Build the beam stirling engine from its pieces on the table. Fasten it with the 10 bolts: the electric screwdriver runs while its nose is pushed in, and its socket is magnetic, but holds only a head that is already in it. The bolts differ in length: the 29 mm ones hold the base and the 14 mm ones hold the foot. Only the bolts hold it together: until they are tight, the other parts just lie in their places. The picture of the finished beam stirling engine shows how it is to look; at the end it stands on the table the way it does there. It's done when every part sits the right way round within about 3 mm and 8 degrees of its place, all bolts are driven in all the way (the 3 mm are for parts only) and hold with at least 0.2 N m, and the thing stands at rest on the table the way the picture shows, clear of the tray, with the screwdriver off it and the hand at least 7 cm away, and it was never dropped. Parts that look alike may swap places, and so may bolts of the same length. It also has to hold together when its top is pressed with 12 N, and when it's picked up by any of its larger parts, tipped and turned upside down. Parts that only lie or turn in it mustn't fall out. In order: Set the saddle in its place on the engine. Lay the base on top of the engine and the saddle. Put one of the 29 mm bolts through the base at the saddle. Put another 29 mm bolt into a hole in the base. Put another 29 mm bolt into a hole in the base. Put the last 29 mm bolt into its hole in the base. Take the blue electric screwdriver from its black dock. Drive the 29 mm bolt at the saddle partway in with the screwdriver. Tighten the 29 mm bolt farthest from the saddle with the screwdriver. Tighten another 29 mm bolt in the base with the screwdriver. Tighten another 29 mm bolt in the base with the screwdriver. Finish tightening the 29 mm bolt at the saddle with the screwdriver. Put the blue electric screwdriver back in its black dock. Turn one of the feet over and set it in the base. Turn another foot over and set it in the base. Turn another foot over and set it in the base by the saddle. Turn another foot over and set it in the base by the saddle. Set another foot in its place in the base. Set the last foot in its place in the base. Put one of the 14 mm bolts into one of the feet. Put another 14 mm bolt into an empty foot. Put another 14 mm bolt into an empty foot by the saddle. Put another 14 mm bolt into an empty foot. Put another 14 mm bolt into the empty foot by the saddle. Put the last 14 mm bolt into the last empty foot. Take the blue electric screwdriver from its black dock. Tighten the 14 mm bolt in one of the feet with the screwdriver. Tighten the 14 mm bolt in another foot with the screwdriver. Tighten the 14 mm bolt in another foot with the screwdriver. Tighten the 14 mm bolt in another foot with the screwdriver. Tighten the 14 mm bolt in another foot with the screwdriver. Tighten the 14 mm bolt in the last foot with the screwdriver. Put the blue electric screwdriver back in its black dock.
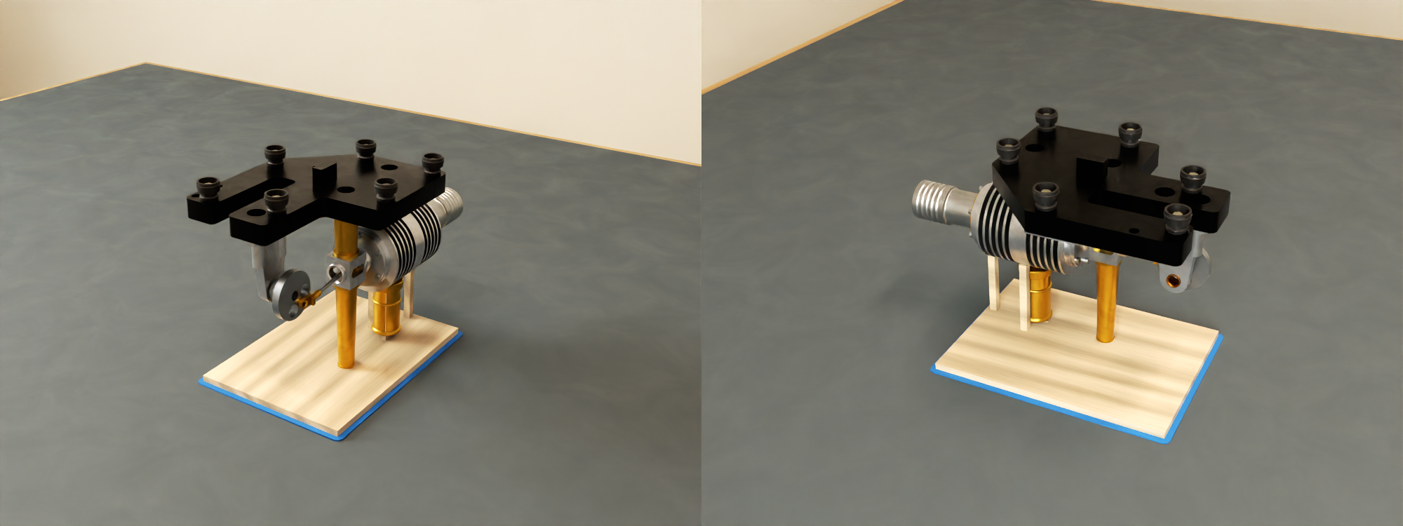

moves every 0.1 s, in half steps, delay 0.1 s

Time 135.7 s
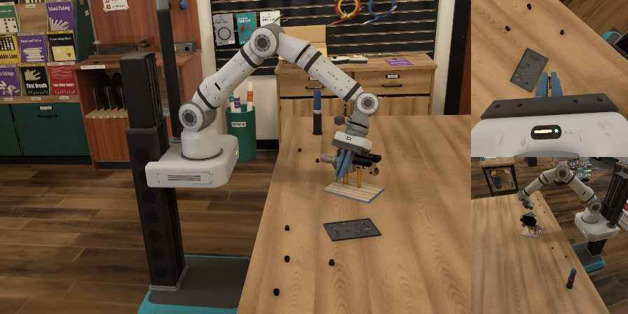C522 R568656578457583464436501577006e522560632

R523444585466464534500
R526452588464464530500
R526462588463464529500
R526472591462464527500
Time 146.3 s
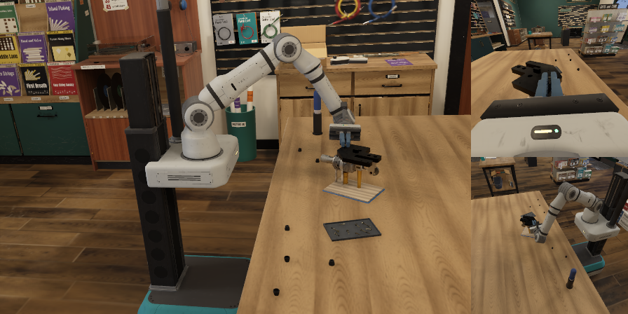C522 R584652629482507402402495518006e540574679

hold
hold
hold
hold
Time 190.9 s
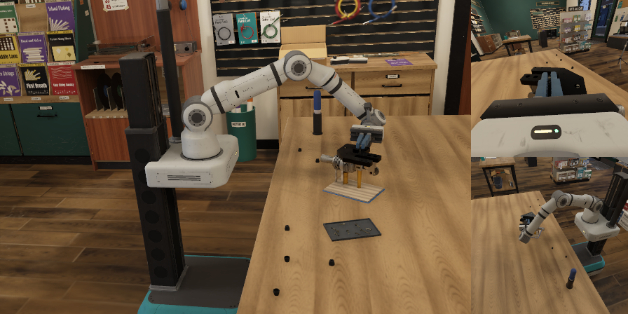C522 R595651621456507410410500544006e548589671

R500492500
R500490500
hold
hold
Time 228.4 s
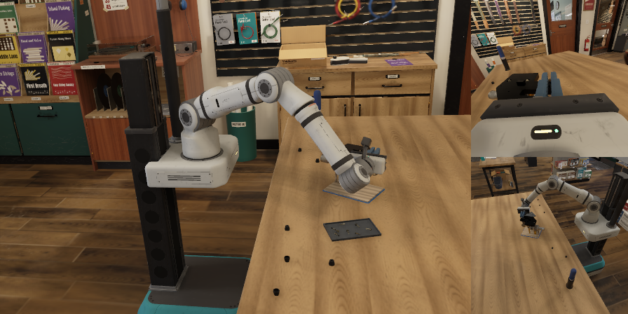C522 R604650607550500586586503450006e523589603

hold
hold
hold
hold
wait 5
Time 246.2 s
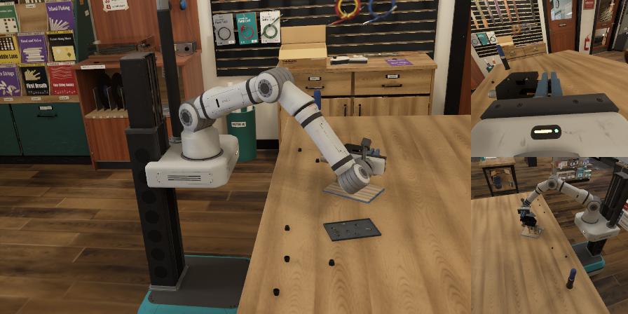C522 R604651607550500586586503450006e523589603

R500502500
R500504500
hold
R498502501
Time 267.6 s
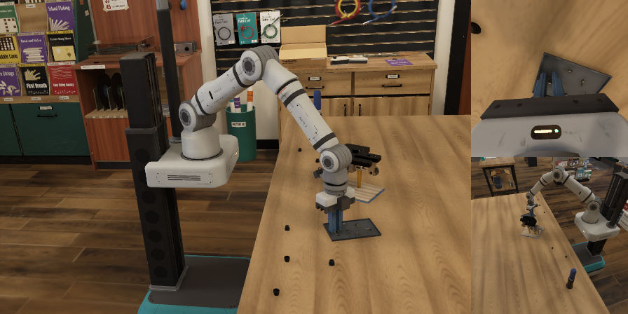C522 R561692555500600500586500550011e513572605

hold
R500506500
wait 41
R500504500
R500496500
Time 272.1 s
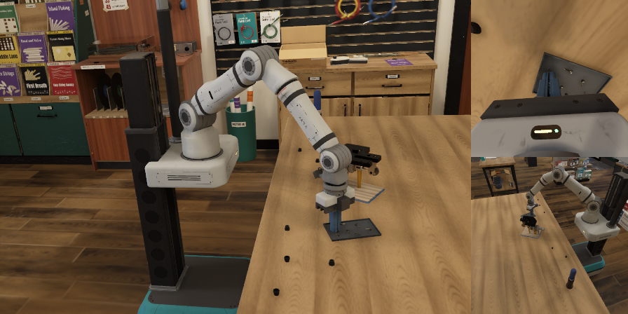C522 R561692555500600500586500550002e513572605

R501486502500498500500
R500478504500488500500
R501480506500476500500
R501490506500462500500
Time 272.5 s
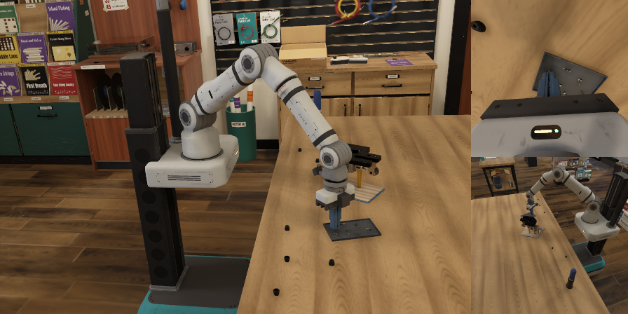C522 R561689555500600500583500555002e512571606

R502496508500452500500
R502498508500452500500
R502500508500458500500
R501502506500468500500
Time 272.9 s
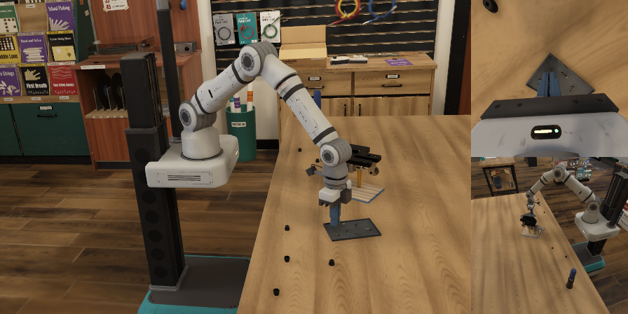C522 R561688557500600500562500578002e512569607

R500502504500476500500
R499506503500486500500
R501510502
hold
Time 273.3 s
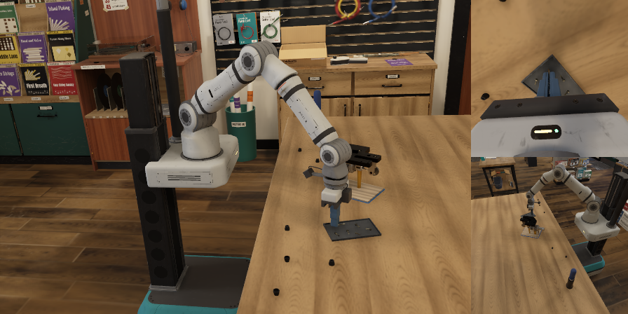C522 R561689557500600500550500587002e513569608

R500502500
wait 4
R500500500
R500502500
R500506500
R500506500
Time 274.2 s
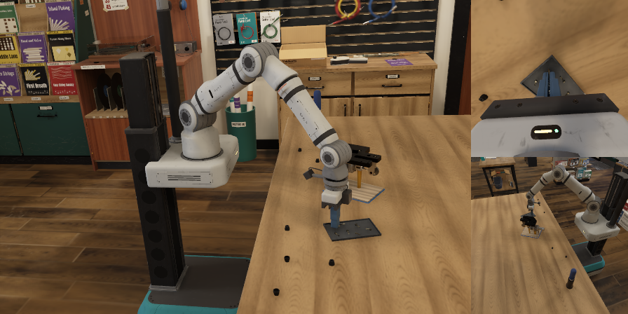C522 R561690557500600500550500587002e513570607

R500506500
R501504502
R501506502
R498506501
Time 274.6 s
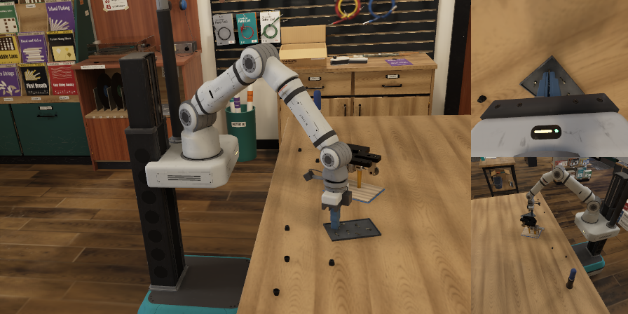C522 R561692557500600500550500587002e513571607

R498506501
R500506500
hold
hold
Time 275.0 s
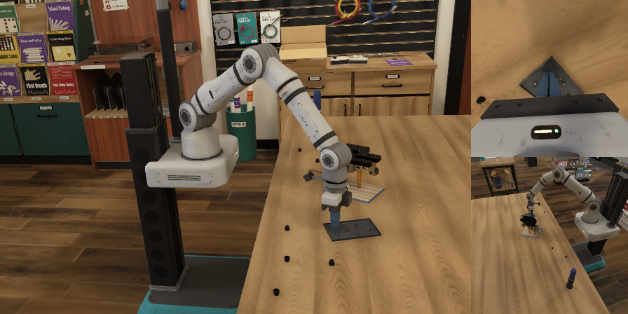C522 R561692558500600500550500587002e514571607

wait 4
R500506500500500500514
R500506500500500500509
hold
hold
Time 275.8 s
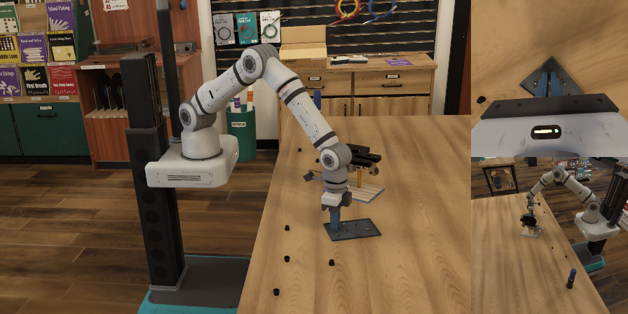C522 R561692557500600500550500587009e514571607

hold
hold
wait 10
R501498502
R501486502
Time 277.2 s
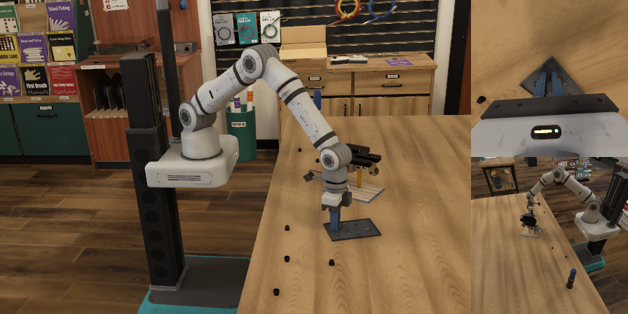C522 R561692557500600500550500587010e514571607

R501480502500512500500
R500484500500532500500
R502490499500552500500
R501488497500564500500
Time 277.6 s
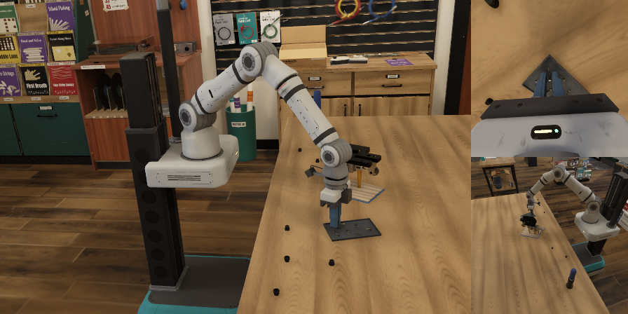C522 R561689558500600500562500579011e513570608

R502484499500570500500
R502484499500574500500
R502486499500574500500
R502486499499574498500
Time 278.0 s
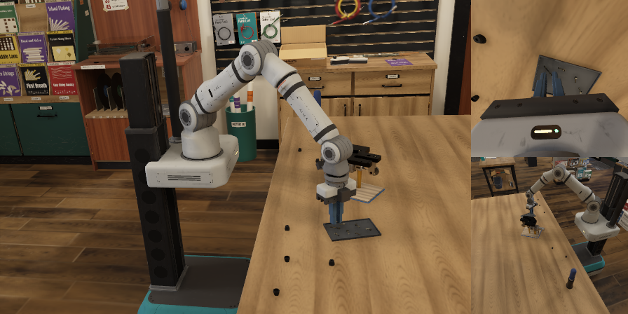C522 R562686558500600500592500539011e512568608

R502486499499574498500
R502484499500574500500
R505484497500574500500
R507484496500574500500
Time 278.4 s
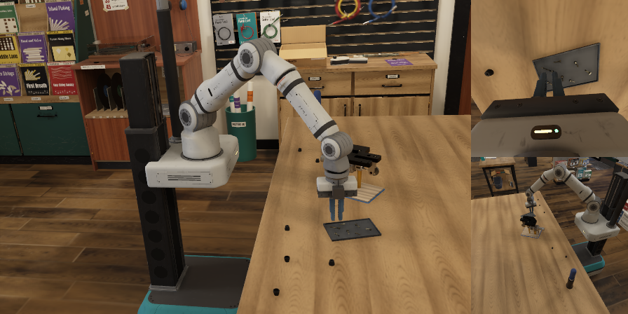C522 R563683557500600500599500487011e512567609

R507488496500574500500
R507494496500574500500
R507500496500574500500
R506506494500574500500
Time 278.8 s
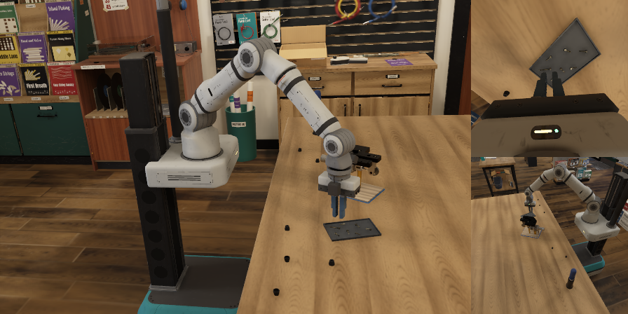C522 R565682556500600500579500439011e512567609

R506508494500574500500
R505512497500574500500
R504514500500574500500
R502516499500574500500
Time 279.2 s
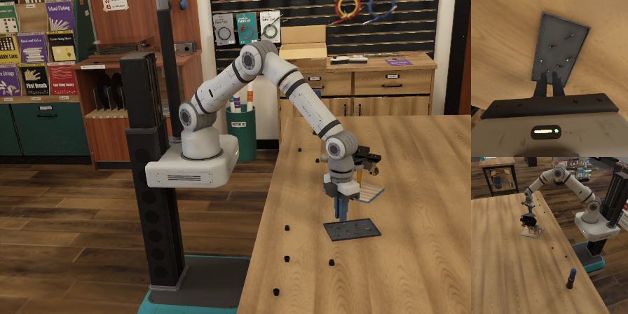C522 R566684555500600500537500407011e513569608

R502514499499572498500
R501514497499570498500
R502512499500566500500
R501512497500558500500
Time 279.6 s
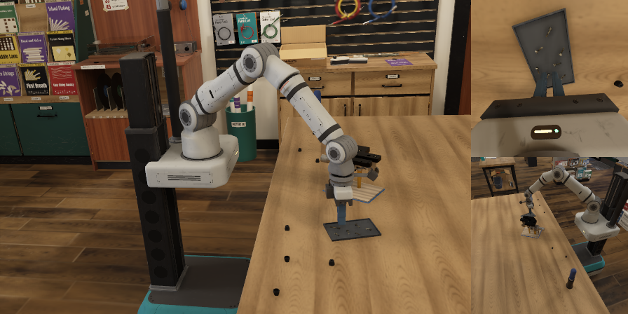C522 R566687555501600500487500401011e514570608

R500510500500548500500
R500508500500538500500
R500504500500528500500
R502502499500518500500
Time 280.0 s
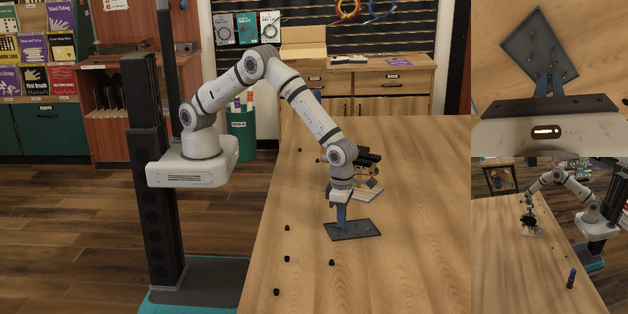C522 R566689554501600500456500410011e514572607

R500500500500510500500
hold
hold
hold
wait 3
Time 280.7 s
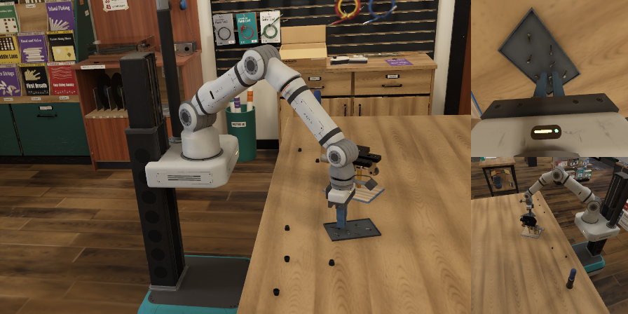C522 R567689554501600500451500413011e514572607

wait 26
R500500500
R500502500
R500504500
R500506500
hold
R500502500
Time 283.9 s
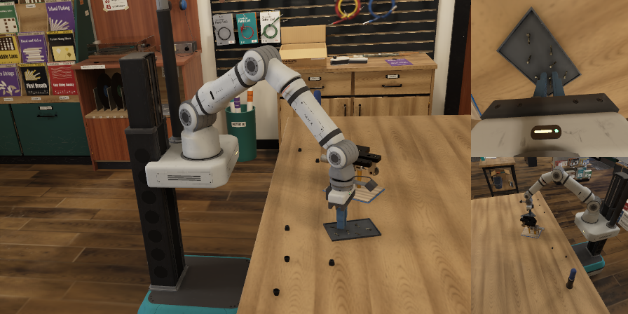C522 R567690554501600500451500413011e515573607

R500504500
hold
R500504500
R498504501
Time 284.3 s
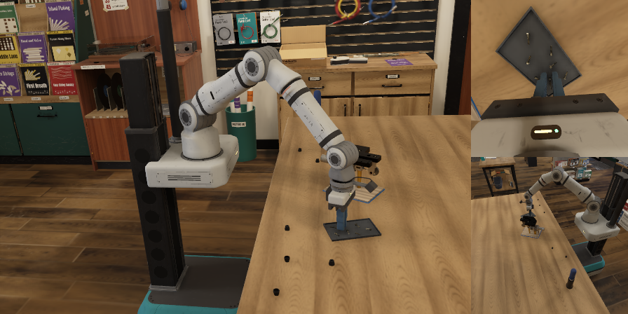C522 R567690554501600500451500413011e515573606

R498504501
R500504500
R500504500
R500504500
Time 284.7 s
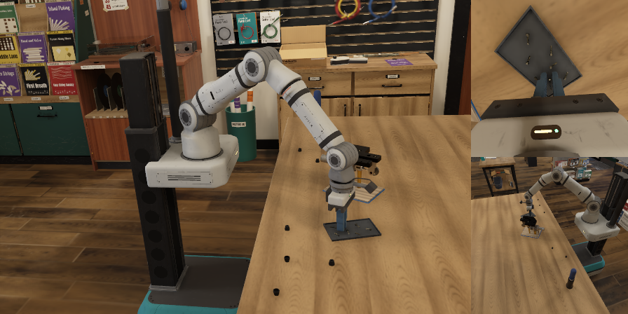C522 R567691554501600500451500413011e515573606

R498504501
R500504500
R500504500
R500504500
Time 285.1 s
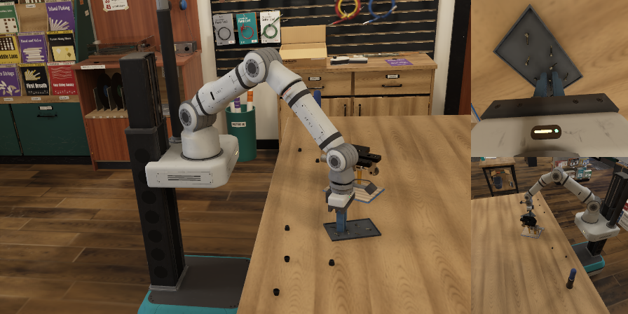C522 R567692554501600500451500413011e515574606

R500506500
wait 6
R500506500500500500489
hold
hold
hold
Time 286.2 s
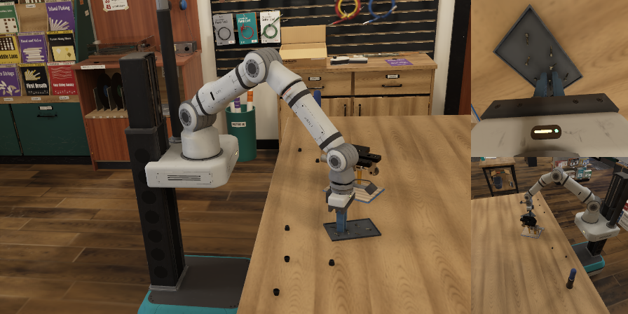C522 R567692554501600500451500413007e515574606

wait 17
R499496503
R499484503
R504464503497496495500
R507450505492490486500
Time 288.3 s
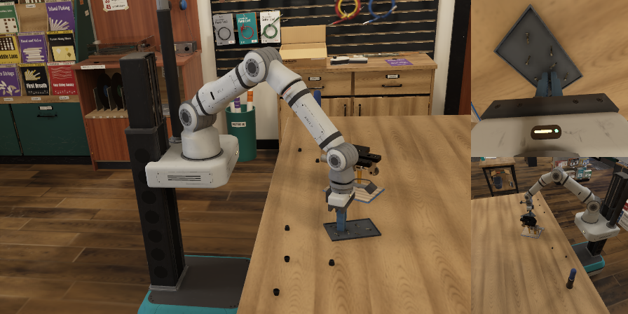C522 R566691554501600500451500413006e515573606

R516432512486478474500
R523416522484468461500
R529406530485462454500
R531406533485462451500
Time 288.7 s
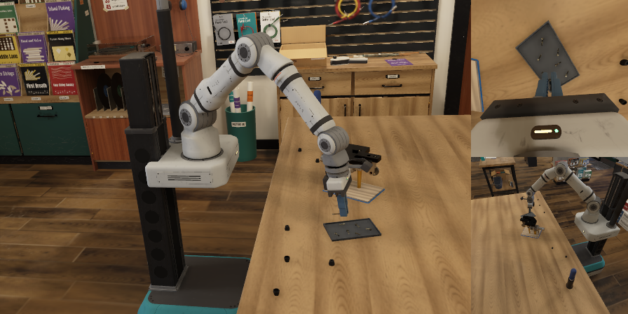C522 R570678557518598493463500407006e508561613

R535412540490462451500
R538416550493462452500
R543420559496460450500
R546422569500460448500
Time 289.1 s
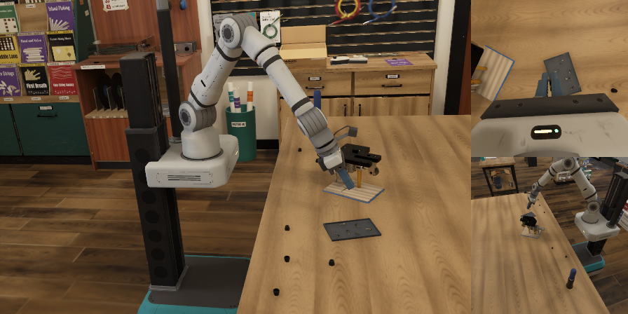C522 R577659565551586494489500401006e498548621

R548428574503460446500
R549436578508460446500
R550448585510460447500
R549462592514460450500
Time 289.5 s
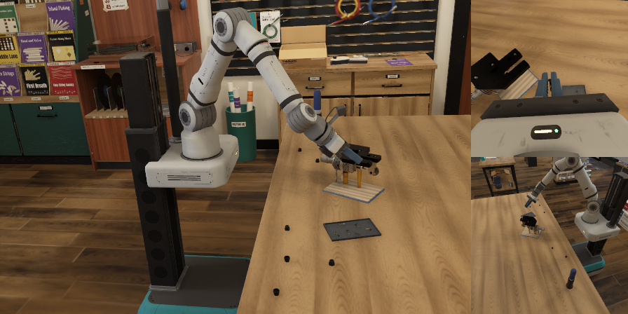C522 R586644580577562512516500401006e494545623

R549476596517460450500
R548488595520460453500
R542500584522462456500
R534510573521466464500
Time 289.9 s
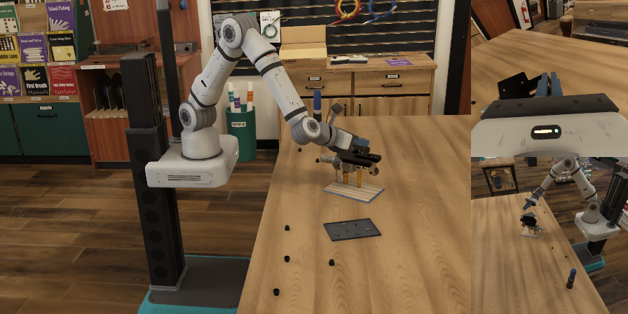C522 R595639599586531540542499409006e501551620

R521520552517476473500
R512524532512484484500
R505524513507492492500
R500522504
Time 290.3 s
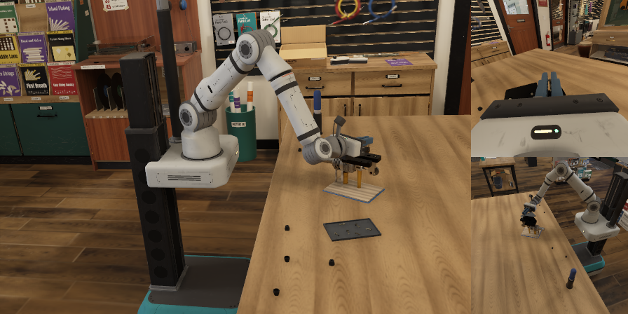C522 R600642610582509557557500418006e512562614

R498514501
hold
hold
hold
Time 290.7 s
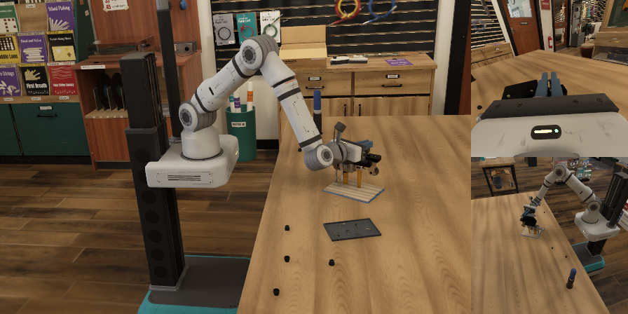C522 R600645610581507558558500419006e513565613

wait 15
R500504500
R500506500
R501506502
R501504502
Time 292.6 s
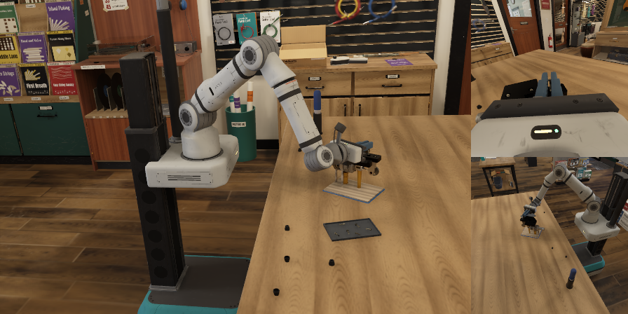C522 R600645610581507558558500419006e514566612

R500504500
R500504500
R500506500
hold
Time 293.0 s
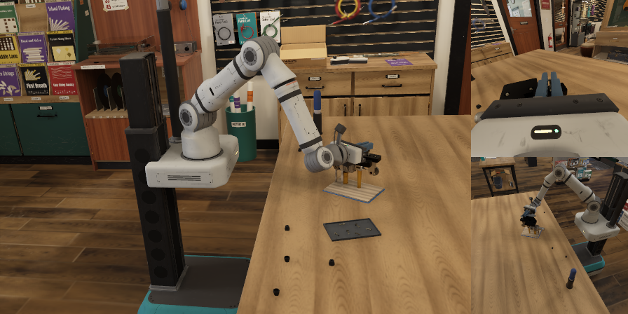C522 R601646610581507558558500419006e514566612

R500504500
R500504500
R500504500
hold
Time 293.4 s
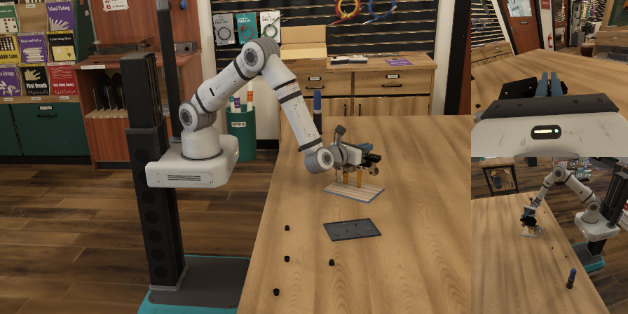C522 R601648610581507558558500419006e514567612

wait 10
R500500500
R500502500
R500504500
R500504500
R500504500
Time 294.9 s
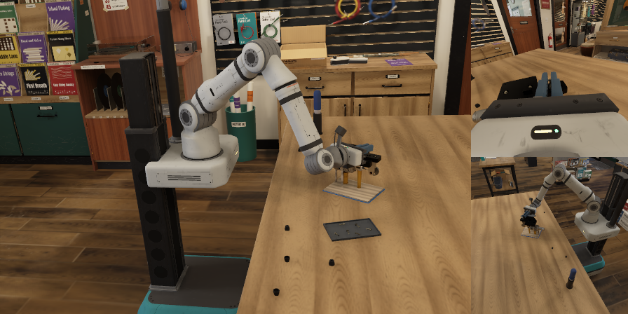C522 R601648610581507558558500419006e515567612

hold
R500504500
hold
R501504502
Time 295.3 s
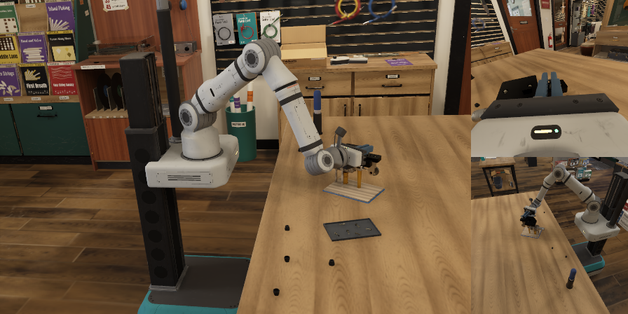C522 R601649610581507558558500419006e515568611

hold
R501504502
R500504500
hold
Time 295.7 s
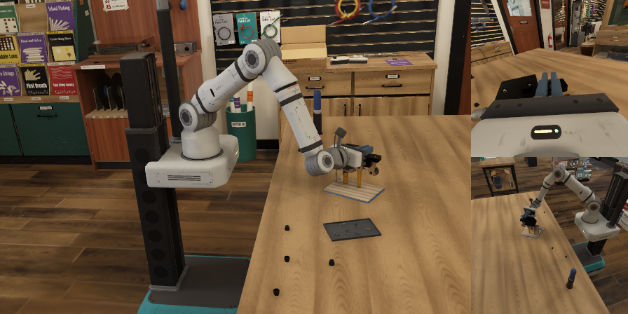C522 R601650610581507558558500419006e515568611

R500502500
R500504500
hold
R500504500
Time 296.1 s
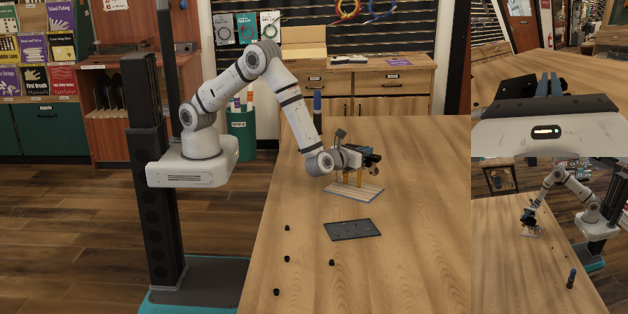C522 R601650610581507558558500419006e516569611

hold
R500502500
R500504500
hold
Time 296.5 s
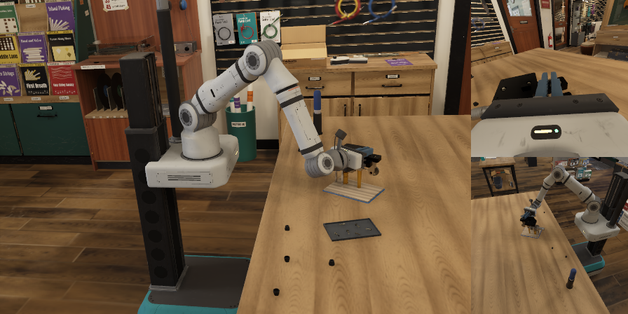C522 R601651610581507558558500419006e516569611

R500502500
R501502502
R501504502
hold
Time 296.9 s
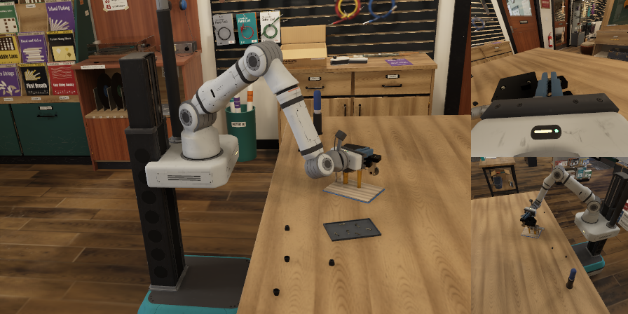C522 R601652610581507558558500419006e516570611

hold
R500500500
hold
hold
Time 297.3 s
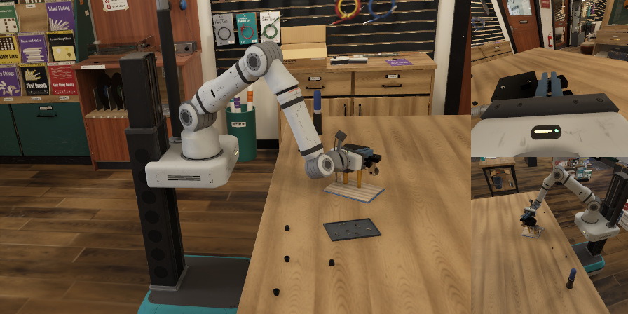C522 R601652610581507558558500419006e516570610

hold
hold
R500500500500500500515
R500500500500500500505
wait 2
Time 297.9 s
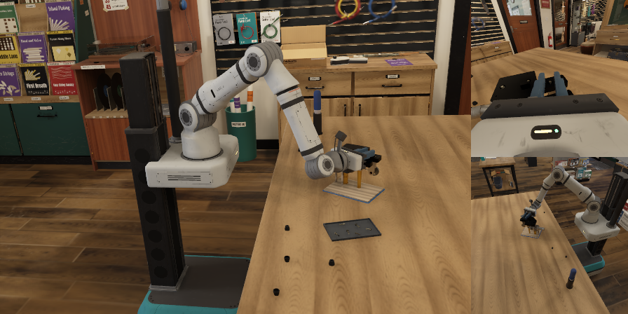C522 R601652610581507558558500419016e516570610

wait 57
R500496500
R500486500
R498474501498500501500
R501466511494498506500
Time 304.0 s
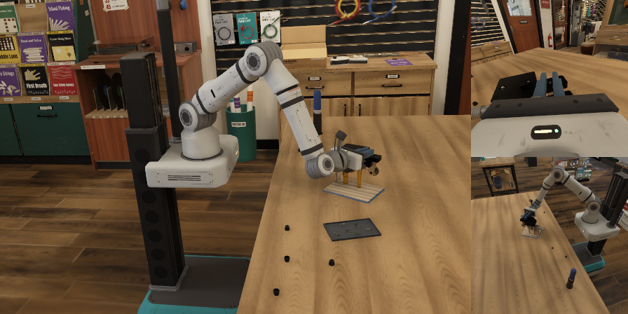C522 R601651610581507558558500419011e516570611

R510464527490496512539
R523464556480492526500
R532468581471488538500
R533470596465486541500
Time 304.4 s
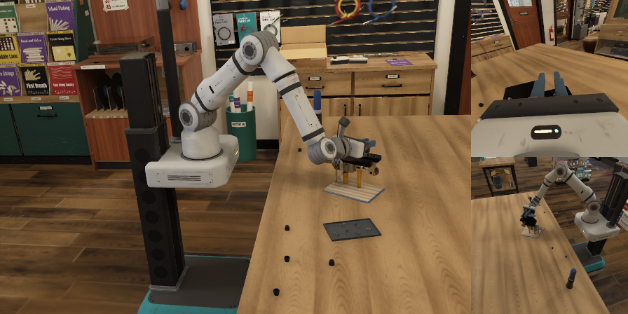C522 R603645616578519559561500420023e513561618

R528474599465488541500
R521478600466488538500
R513480602467486536500
R510486604468486533500
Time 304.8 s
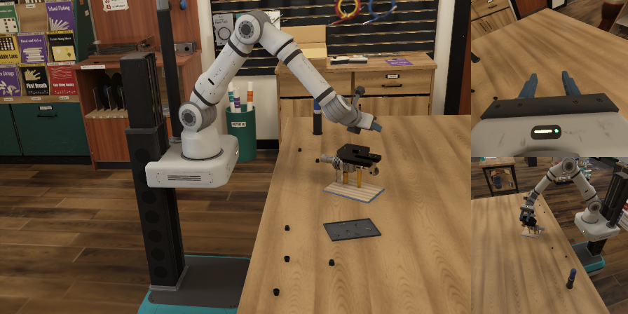C522 R609639636562554557568500427050e510548637

R510488604469486530500
R509488606469486528500
R509488606470486525500
R506490605472486524500
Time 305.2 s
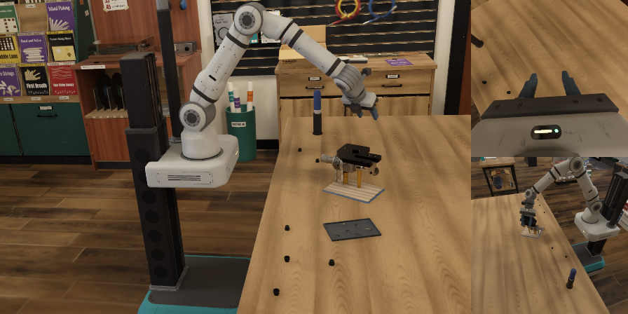C522 R611637658543577548575499434050e510543652

R502492606474486523500
R497492606475486520500
R497490606474486519500
R493490606476486515500
